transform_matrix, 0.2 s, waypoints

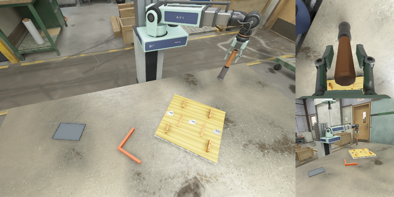R 452 375 165, 1 -1 -100, 77 64 0, 48. Base. Camera 1029 -334 670, -61 16 -77, 26 96 -1
matrix: -0.639 0.769 0.014 0.452 0.769 0.639 -0.011 0.375 -0.017 0.004 -1.000 0.165; gripper: 0.048
base: 0.000 0.000 0.000

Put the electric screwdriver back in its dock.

matrix: -0.638 0.769 0.014 0.451 0.769 0.639 -0.011 0.376 -0.017 0.004 -1.000 0.169
